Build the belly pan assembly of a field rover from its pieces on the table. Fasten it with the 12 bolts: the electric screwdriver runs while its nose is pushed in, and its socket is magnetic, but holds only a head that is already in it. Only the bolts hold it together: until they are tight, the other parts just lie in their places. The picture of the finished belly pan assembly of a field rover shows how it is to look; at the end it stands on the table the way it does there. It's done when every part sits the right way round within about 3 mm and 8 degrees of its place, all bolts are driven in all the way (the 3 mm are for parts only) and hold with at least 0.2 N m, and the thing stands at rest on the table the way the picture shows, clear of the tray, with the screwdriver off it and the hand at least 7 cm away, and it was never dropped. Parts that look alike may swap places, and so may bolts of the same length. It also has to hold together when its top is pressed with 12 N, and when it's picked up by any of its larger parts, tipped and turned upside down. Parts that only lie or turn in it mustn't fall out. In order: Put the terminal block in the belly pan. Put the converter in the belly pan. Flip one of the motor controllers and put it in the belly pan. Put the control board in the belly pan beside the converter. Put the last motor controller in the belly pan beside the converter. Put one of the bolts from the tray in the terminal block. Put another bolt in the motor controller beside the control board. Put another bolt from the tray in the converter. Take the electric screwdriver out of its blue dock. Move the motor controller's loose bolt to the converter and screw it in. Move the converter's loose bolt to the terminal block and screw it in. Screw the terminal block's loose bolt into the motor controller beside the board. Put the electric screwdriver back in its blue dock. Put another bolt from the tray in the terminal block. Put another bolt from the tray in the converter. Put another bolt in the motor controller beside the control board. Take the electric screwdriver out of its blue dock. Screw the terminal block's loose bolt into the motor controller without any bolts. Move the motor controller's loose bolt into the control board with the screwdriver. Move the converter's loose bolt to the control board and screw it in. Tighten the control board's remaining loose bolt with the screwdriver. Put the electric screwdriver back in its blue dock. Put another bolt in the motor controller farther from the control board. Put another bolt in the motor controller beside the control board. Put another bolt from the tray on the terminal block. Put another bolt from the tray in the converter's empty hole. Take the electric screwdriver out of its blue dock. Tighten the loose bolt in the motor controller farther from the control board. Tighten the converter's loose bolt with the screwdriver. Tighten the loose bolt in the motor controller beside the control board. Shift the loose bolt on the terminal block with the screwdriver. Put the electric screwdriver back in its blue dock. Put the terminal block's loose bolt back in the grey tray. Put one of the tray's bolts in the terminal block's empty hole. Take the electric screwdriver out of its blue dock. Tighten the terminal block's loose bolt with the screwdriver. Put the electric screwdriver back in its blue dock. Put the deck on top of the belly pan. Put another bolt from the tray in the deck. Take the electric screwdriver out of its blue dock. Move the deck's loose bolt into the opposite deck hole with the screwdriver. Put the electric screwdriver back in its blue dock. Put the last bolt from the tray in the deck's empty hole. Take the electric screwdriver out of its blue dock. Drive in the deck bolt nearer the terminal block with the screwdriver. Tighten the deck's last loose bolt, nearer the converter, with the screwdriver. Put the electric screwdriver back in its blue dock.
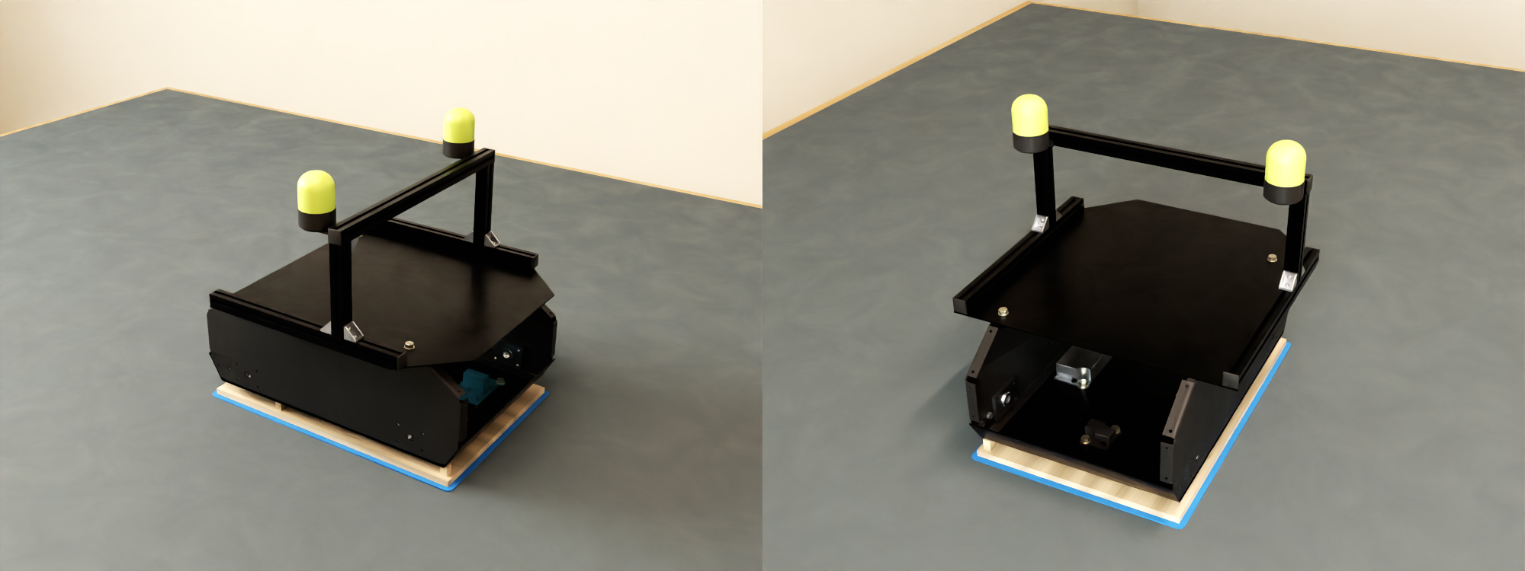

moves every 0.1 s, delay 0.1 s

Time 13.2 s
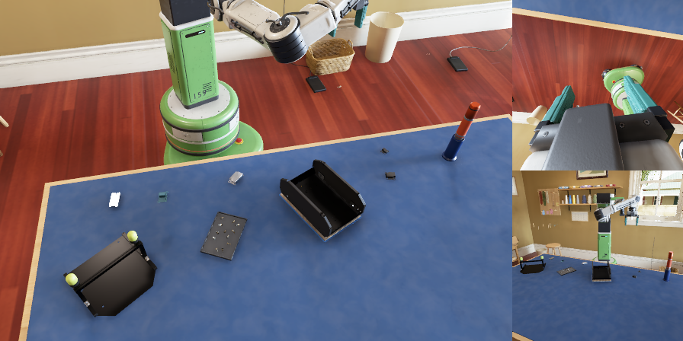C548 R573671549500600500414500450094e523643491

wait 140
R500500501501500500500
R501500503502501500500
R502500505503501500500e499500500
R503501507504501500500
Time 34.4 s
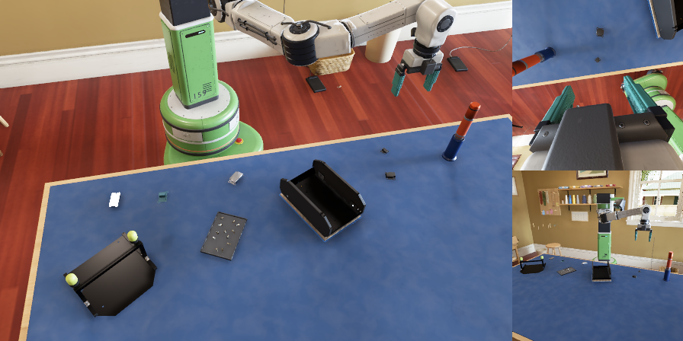C548 R618691499500600500403500476094e534650497

hold
R500500500
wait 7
R500506500500500500460
R499519500500500500460
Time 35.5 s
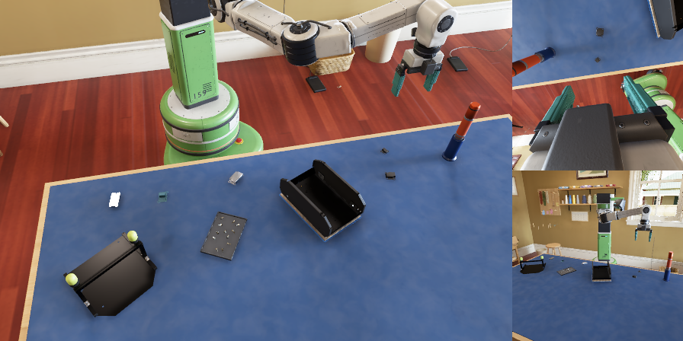C548 R618691499500600500403500476094e534650497

R499533500500500500460e495517495
R499543500
R499548501500500499460
R500550501500500500460
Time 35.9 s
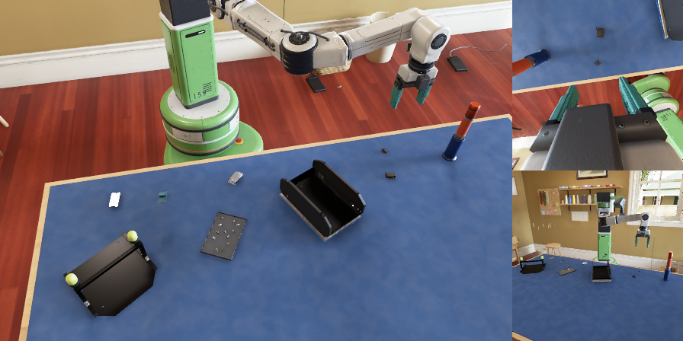C548 R618706499500600501403500476073e533656495

R501547500499500500464e499524500
R500547501
R499542500
R501532500
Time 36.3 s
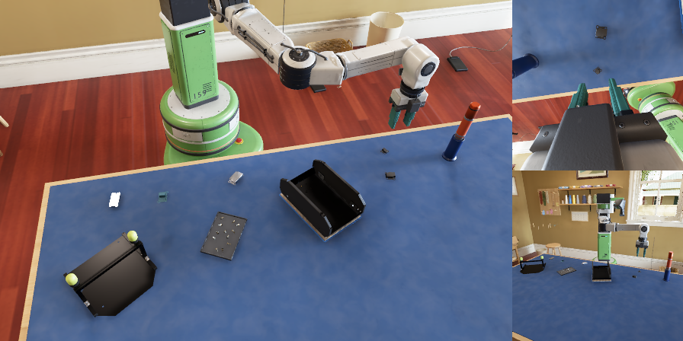C548 R618727499499600500403499476037e532668495

R501522500
R500509501e499502500
hold
R500499500
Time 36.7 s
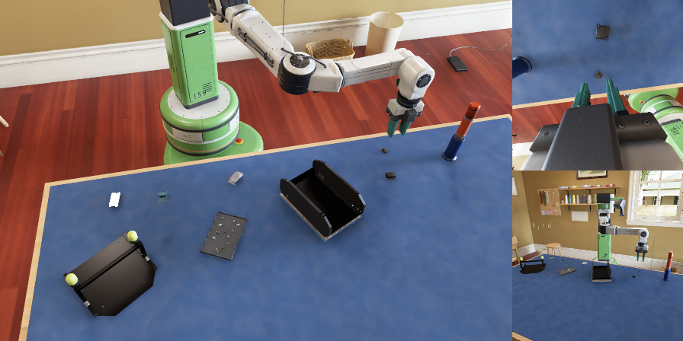C548 R618734499500600500403500476032e532673496

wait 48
R500500500500501500500
R500504502500508500500
R499508505500517499500
R499511507500524499500
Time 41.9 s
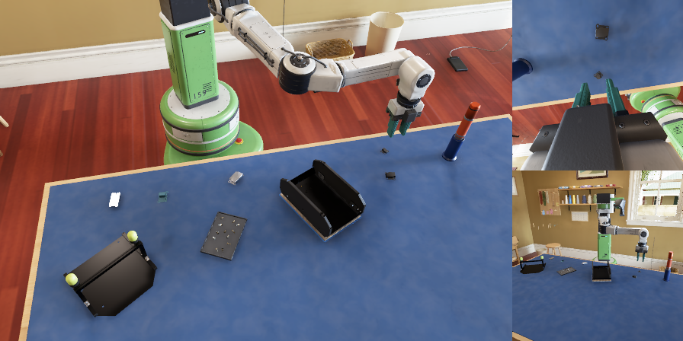C548 R618735499500600500402500481032e532674496

R499512506500529500500
R499513507500530500500e501509504
R499514507500530500500
R499514507500531500500
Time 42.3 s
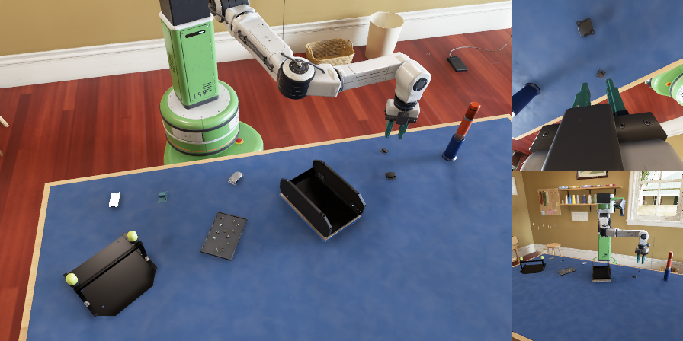C548 R618740502500600500402500521032e532678497

R499515507500531500500e500513503
R499517506500529500500
R499521506500526500500
R499524504500517500500
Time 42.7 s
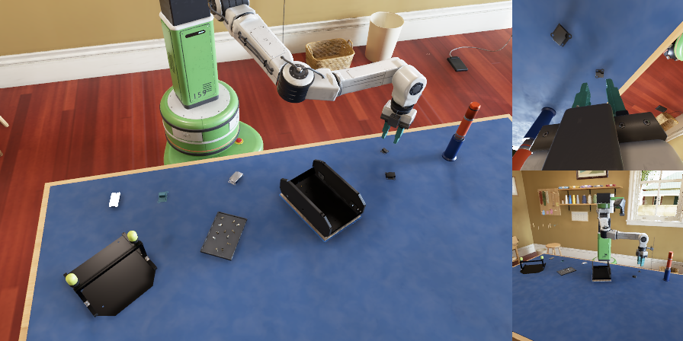C548 R617748505500600500424500565032e532686500

R499523502500508500500e499511504
R500515501
hold
hold
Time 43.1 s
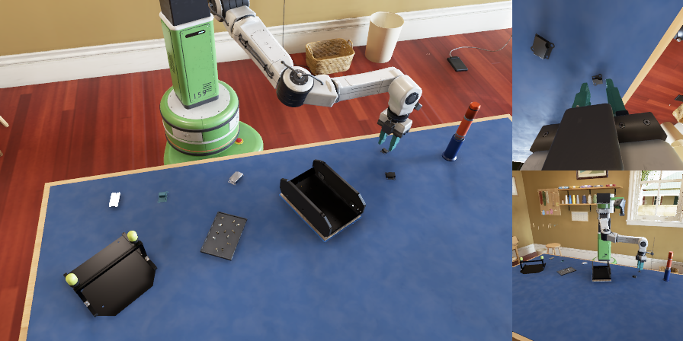C548 R617756506499600500432500573032e532689501

hold
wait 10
R499502500
R499508500
R500513500
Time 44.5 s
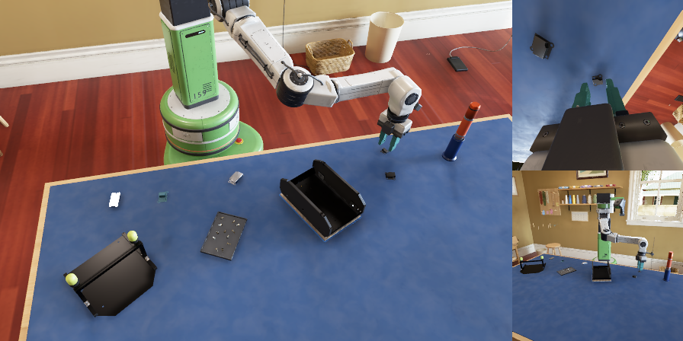C548 R617757506500600500432500573032e532689501

R500513501
R500511500
R500506499500501499500
hold
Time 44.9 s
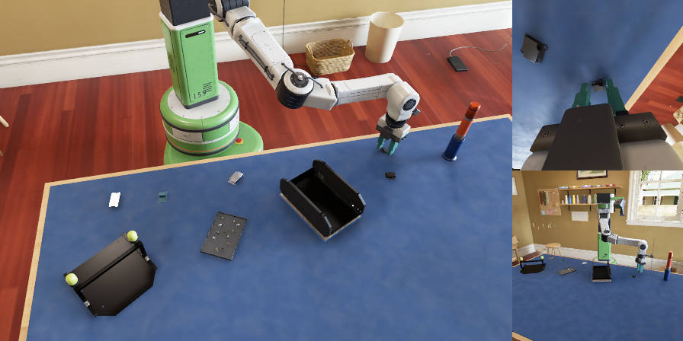C548 R617762506500600500432500574032e532692503

hold
R500499501500500500468
hold
hold
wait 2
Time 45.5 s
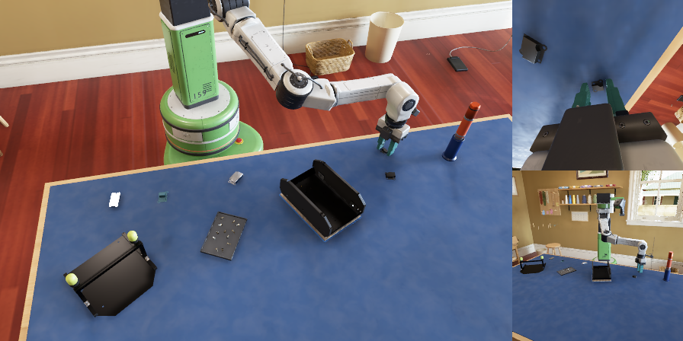C548 R617762506500600500433500574032e532692503

hold
hold
hold
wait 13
R499491499500499500500
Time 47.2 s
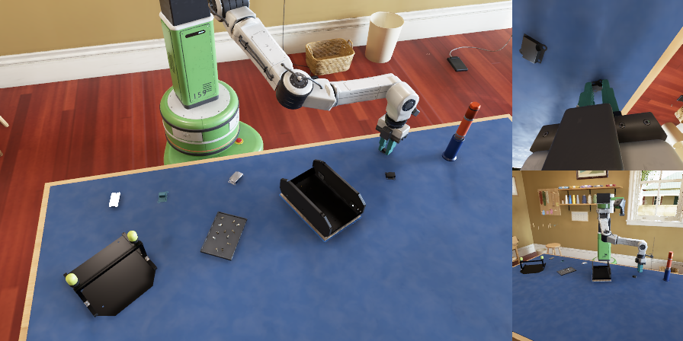C548 R617762506500600500433500574019e532692503

R498477498500498500500e498487492
R493466490500494500500
R484462479500488500500
R478462471500484500500
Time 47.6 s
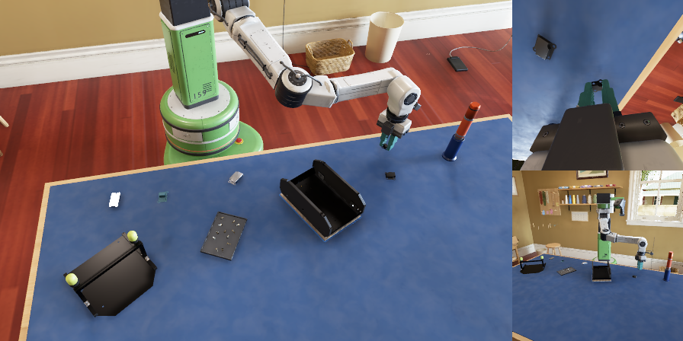C548 R616754505500600500429500571019e530688499

R476464469500482501500e477477480
R475468466500481501500
R473474464500479501500
R471481461500477500500e472486485
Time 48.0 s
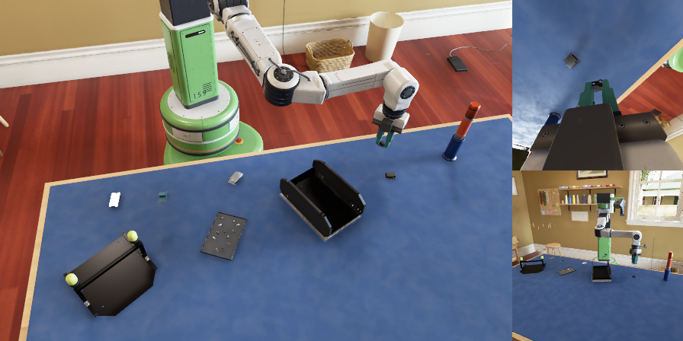C548 R606739491500600500413500550019e520679491

R470488458500476500500
R469493456500476500500
R468497457500476501500e474492491
R468499458500475501500
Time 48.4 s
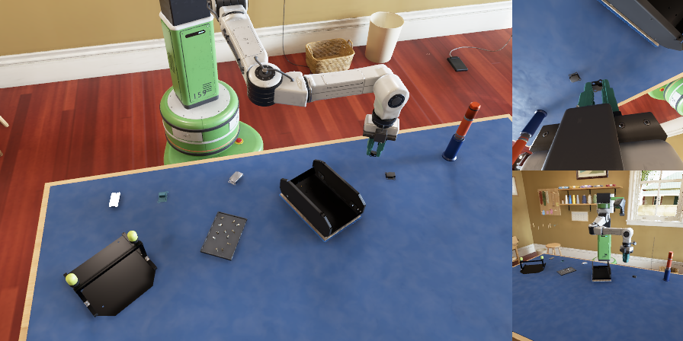C548 R594733473501600500402501517019e508675485

R468500459500475500500
R469500459500475500500
R469500458500475500500e482493495
R470500458500475500500
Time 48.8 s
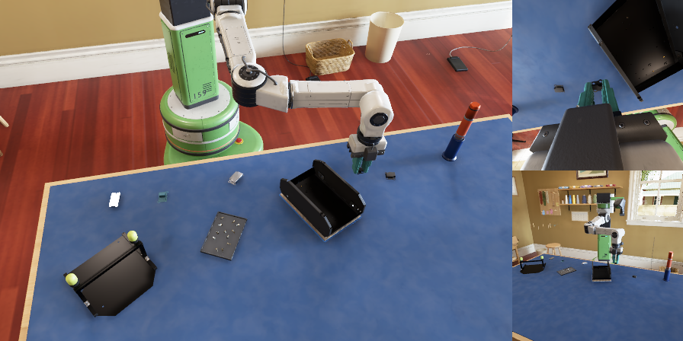C548 R580733455500600501402500481019e498673482

R469498458499476500500
R473497463499479500500
R478499471500483500500e495494499
R486499482500489500500
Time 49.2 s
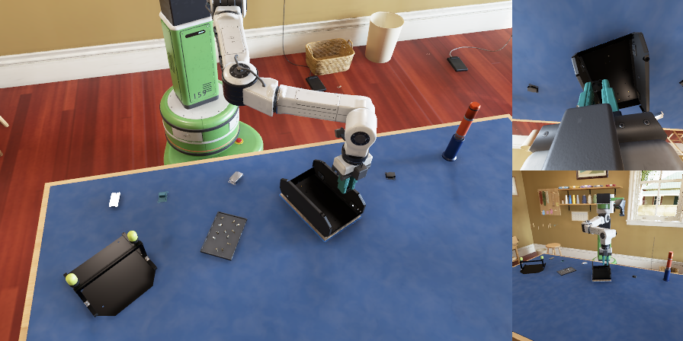C548 R567732438500600500414500449019e493671481

hold
R499500499
hold
hold
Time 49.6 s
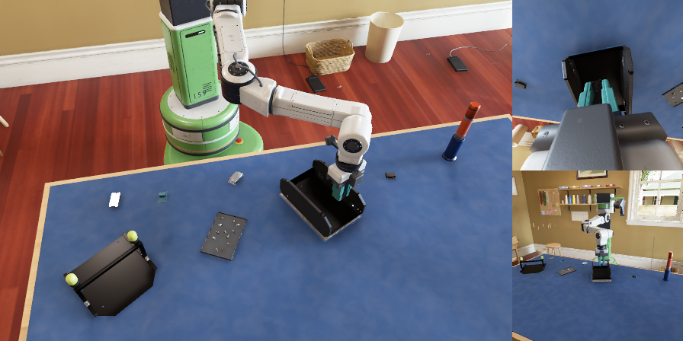C548 R564732433500600500420501441019e492669481

hold
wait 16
R499509500
R499524499
R500537500
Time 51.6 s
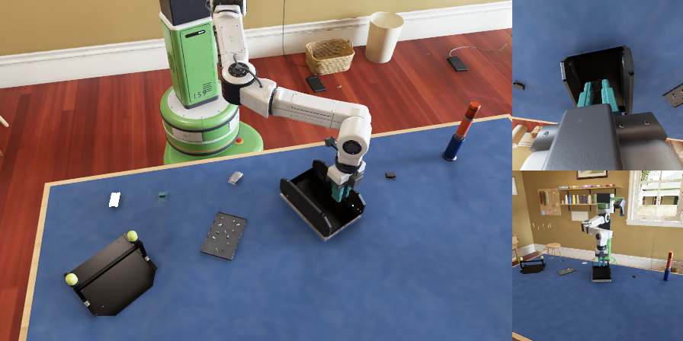C548 R564735433500600500420500441019e492670481

R501543500
R501540500e508519505
R500532500
R500519500
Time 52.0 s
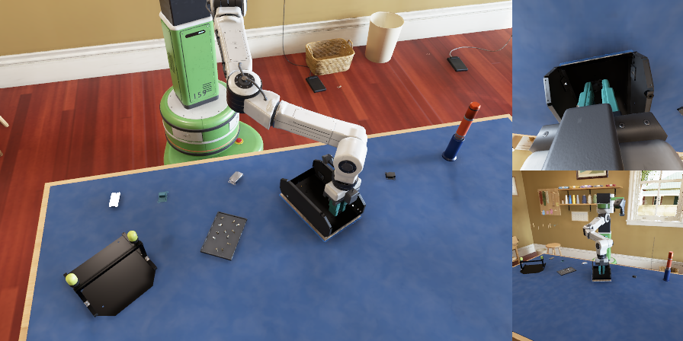C548 R564752433500600501419500441019e495679483

R500508500
hold
hold
hold
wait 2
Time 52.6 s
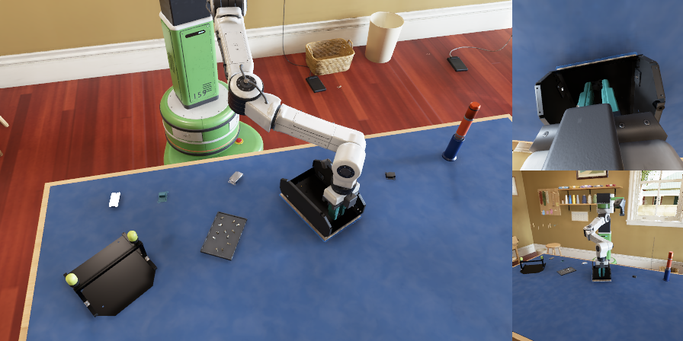C548 R564756433500600500420500441019e496682484

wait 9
R500501500500499500500
R500502499
R500504499
R500504500
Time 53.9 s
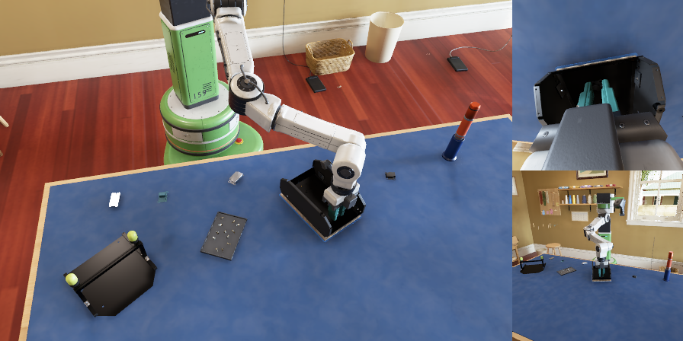C548 R564756433500600501420501440019e496682484

R500503500
R500502500
hold
R500501500
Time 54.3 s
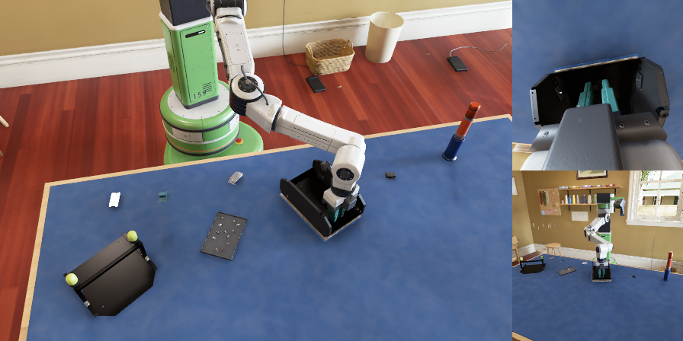C548 R564758433500600500420500440019e497683484

R500502500500500501500
R500503500
R500504500
hold
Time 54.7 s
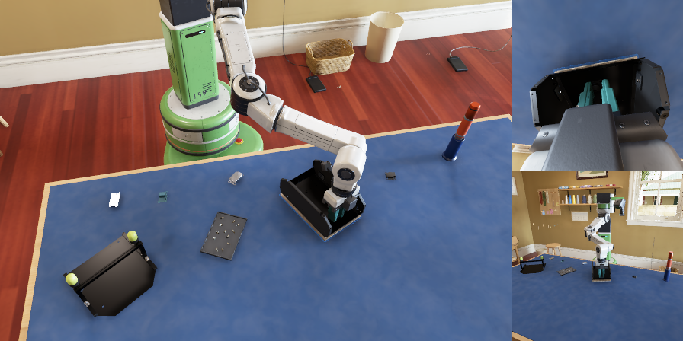C548 R564758432499600501420500440019e498683484

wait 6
R500503500
hold
R501502500
R501502501
hold
R500502501
R500502501500500499500
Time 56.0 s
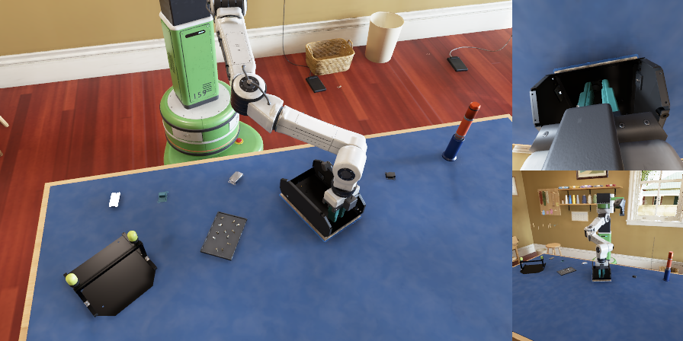C548 R564758432499600500420499440019e498683484

R499502501
hold
R499502500
hold
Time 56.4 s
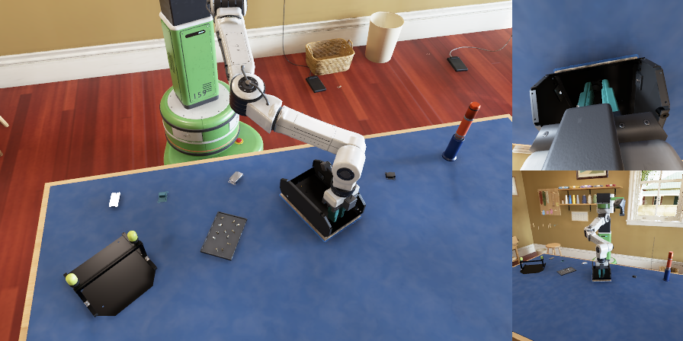C548 R564758432500600500420500440019e497683484

hold
R500502500
hold
R501501500
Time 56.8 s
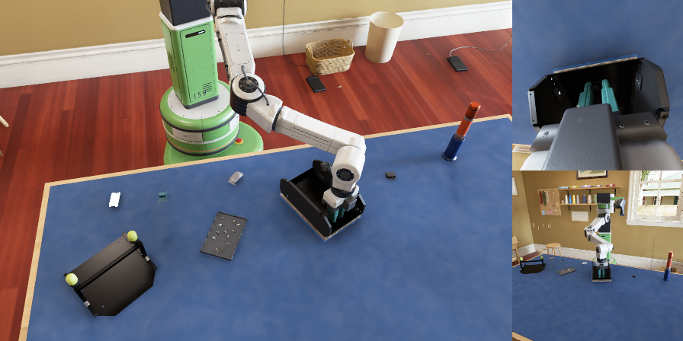C548 R564758432500600500420500440019e497683484

R501501500
R501502500
hold
R501503500
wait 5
R501502500
R501501500500500500515
R501501500500500500507
hold
hold
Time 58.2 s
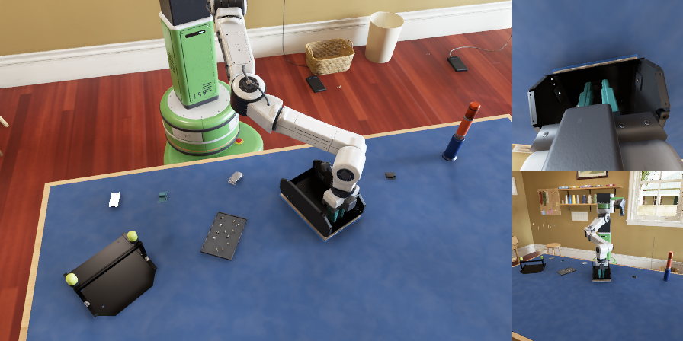C548 R564758432499600501420500440022e498683484

hold
hold
hold
hold
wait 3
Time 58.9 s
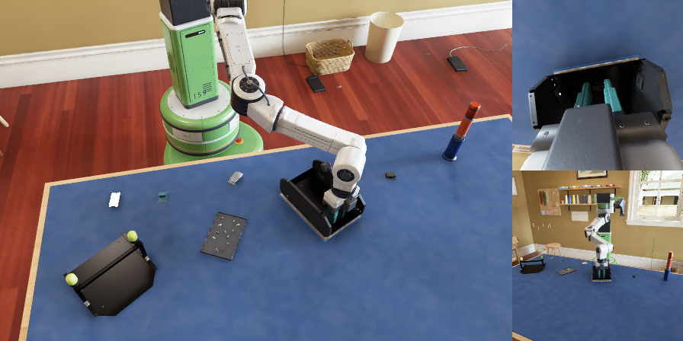C548 R564759432500600500420500440026e498683484

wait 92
R500498501
R500489500
R500476499e494486495
R500463500
R500455502
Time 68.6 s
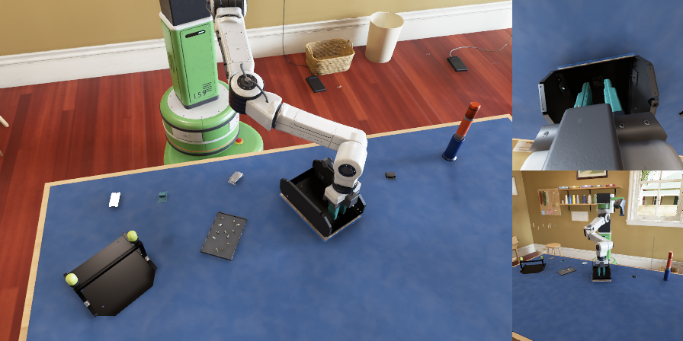C548 R564752432500600500420500440026e496681483

R507455507500502500500e497477496
R518462513500505500500
R530476521500509500500
R538491526500511500516e525496504
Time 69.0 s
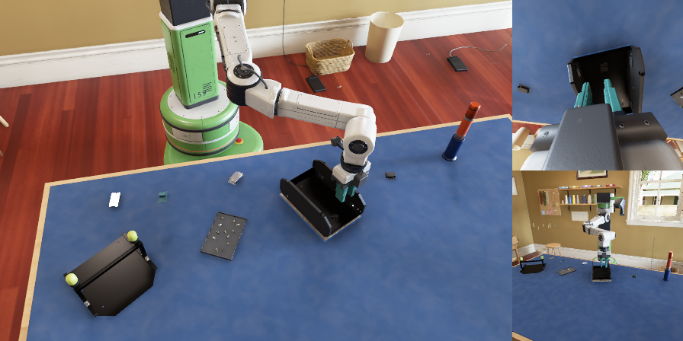C548 R571734438500600500416500446026e497671482

R540498528500512500500
R539500529500512500500
R538501530500512500500e528501508
R540501531500512500500
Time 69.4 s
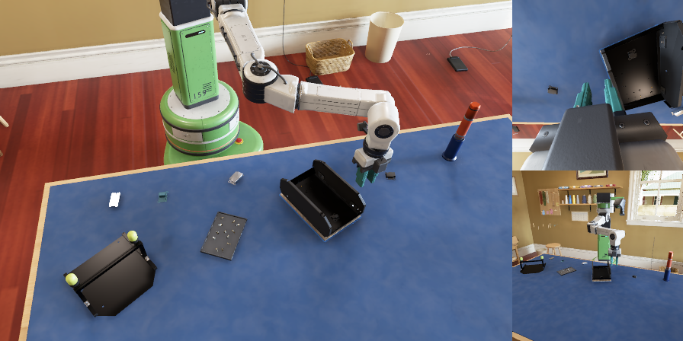C548 R588734450499600500408499462036e509671485

R541500531500512500500
R541499530500512499500e534499514
R540499529500512499500
R539499527500512500500
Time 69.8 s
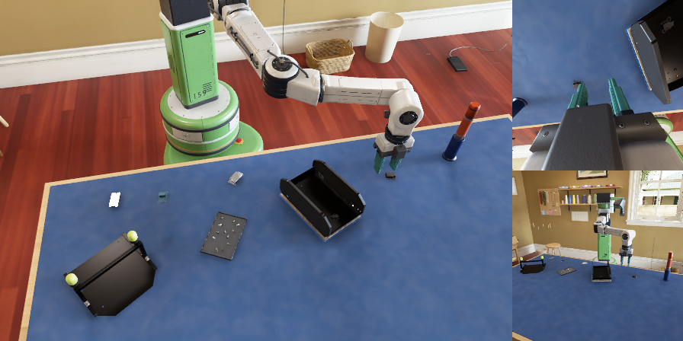C548 R605734463500600500402500479042e524671491

R533500524500510500500
R526500518500507499500
R515500510500504499500
hold
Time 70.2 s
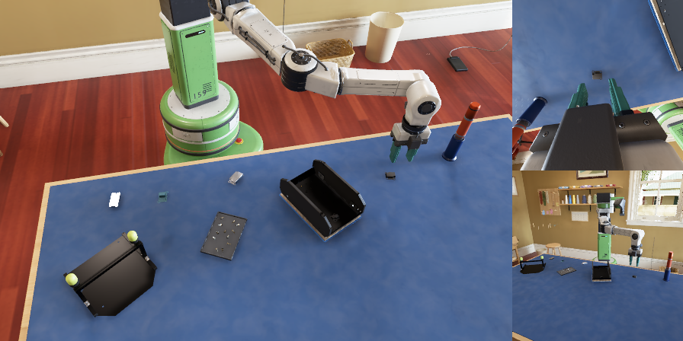C548 R616734471500600500400500490042e534671497

hold
R499500500500500500500
hold
hold
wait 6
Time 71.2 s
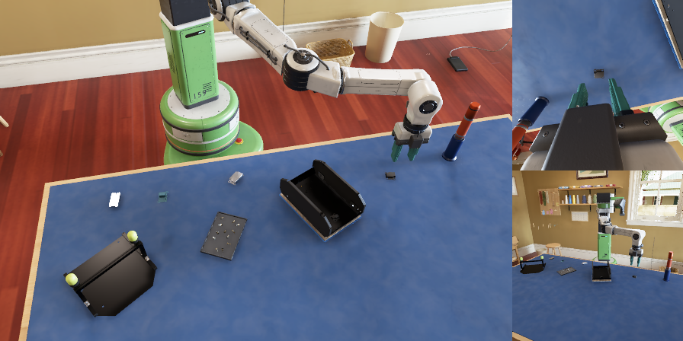C548 R617734471500600500400500491042e535671498

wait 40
R500509504500502500500e499502499
R499522509500506500500
R498533513500508500500
R499538515500508500500
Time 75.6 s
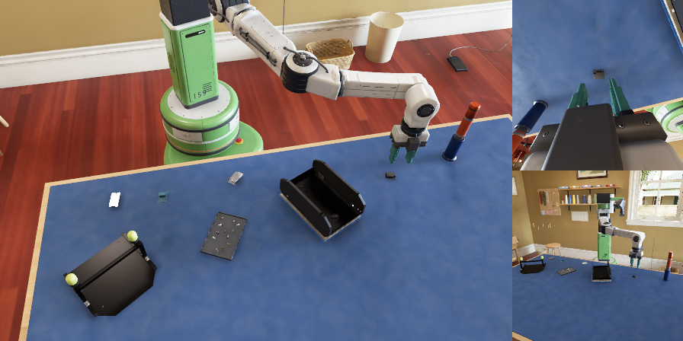C548 R616742474500600500400500498042e534676498

R500537512500506500500
R501532506e503514507
R500520501
R499508500
